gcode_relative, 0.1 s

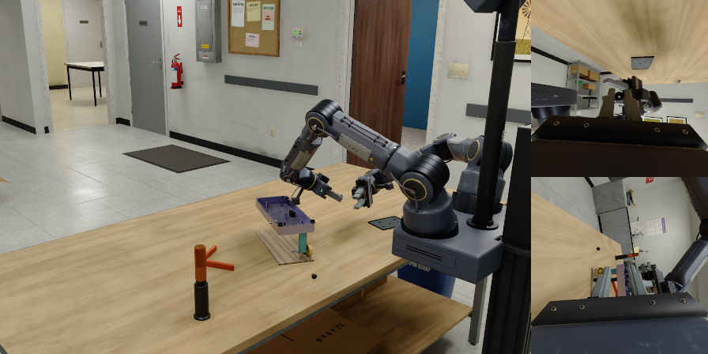R 448 -19 164, -34 93 -11, 8 15 99, 28. L 497 35 183, -34 -78 -53, 90 -42 5, 14. Base. Camera -645 1482 793, 70 -66 -28, -69 -73 1

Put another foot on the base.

T1 G91 G1 X-16.3 Y11.8 Z-4.0 A-5.3 B2.6 C-1.0 S28.4
T2 G91 G1 X13.2 Y7.1 Z2.9 A1.7 B-5.2 C-0.9 S11.8
